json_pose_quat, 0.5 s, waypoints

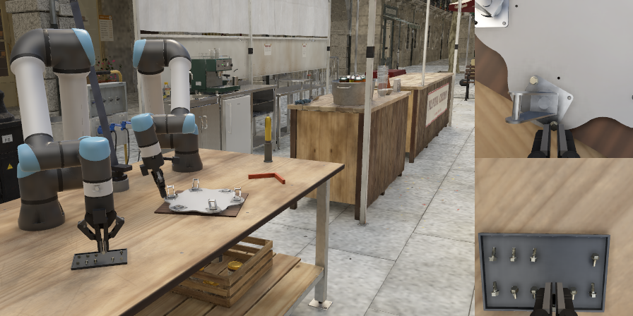R 471 -536 51, -3 3 -100, 72 70 0, 3. L 298 -63 52, 14 17 -97, 76 -65 0, 6. Camera 1423 -1412 576, -49 84 -23, 86 50 -2
{"right": {"position": [0.471, -0.536, 0.051], "rotation": [0.017, -0.390, -0.920, -0.007], "gripper": 0.003}, "left": {"position": [0.298, -0.063, 0.052], "rotation": [0.049, -0.903, -0.415, -0.102], "gripper": 0.006}}

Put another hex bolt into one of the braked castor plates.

{"right": {"position": [0.467, -0.518, 0.063], "rotation": [0.044, -0.507, -0.860, -0.039], "gripper": 0.000}, "left": {"position": [0.298, -0.063, 0.049], "gripper": 0.000}}
